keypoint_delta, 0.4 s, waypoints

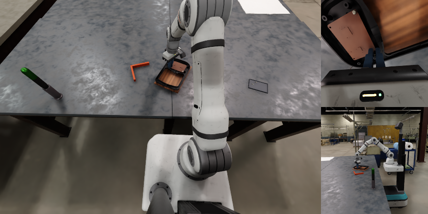R 65 623 653, -2 100 2, -72 0 -70, 6. Base. Camera 658, 0 88 48, 100 0 0

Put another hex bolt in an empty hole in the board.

R492467502500500499512501504 B500500500
